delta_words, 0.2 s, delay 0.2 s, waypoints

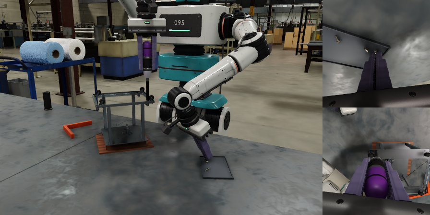R -51 142 992, 0 100 -1, -99 0 -15, 33. L 165 439 885, 42 87 26, -52 0 85, 2. Base. Camera 459, 0 29 96, 100 0 0

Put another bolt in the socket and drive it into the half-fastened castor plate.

R down 2 tipaway 1 close 10 L away 1 close 2 B499500500
